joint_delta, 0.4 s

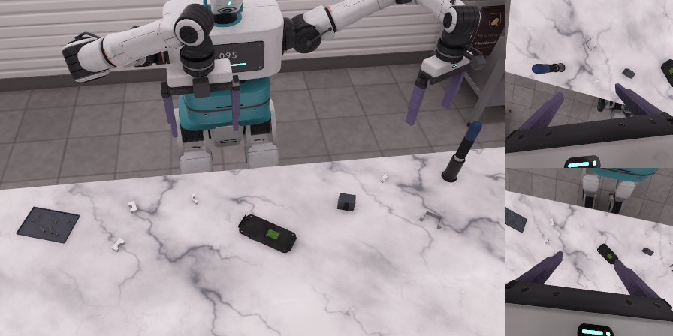R joints 119 20 -78 78 -65 115 -113, 431 -88 1129, 0 0 -100, 0 100 0, 128. L joints 4 115 7 92 116 -96 28, 372 512 1043, 8 -1 -100, 38 -92 4, 128. Torso joints 281. Base. Camera 1164 -101 1821, -65 11 -76, 16 99 0

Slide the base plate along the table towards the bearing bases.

R499501499501499499500500 L686400317578445511558500 B500500500
